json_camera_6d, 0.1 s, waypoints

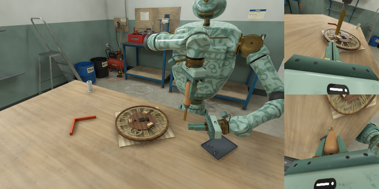R 199 -6 625, 1 87 50, -15 -49 86, 34. L 229 153 701, -97 6 23, 17 -48 86, 2. Base. Camera 578, -1 -87 -49
{"right": {"position": [0.199, -0.006, 0.625], "rotation": [-0.989, 0.084, -0.120, -0.146, -0.490, 0.860], "gripper": 0.034}, "left": {"position": [0.229, 0.153, 0.701], "rotation": [-0.160, -0.874, -0.459, 0.173, -0.483, 0.858], "gripper": 0.002}, "base": [0.000, 0.000, 0.000]}

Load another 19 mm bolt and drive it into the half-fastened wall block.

{"right": {"position": [0.207, 0.000, 0.620], "rotation": [-0.991, 0.073, -0.114, -0.135, -0.481, 0.866], "gripper": 0.024}, "left": {"position": [0.216, 0.153, 0.704], "rotation": [-0.117, -0.879, -0.462, 0.171, -0.476, 0.862], "gripper": 0.000}, "base": [0.000, 0.000, 0.000]}
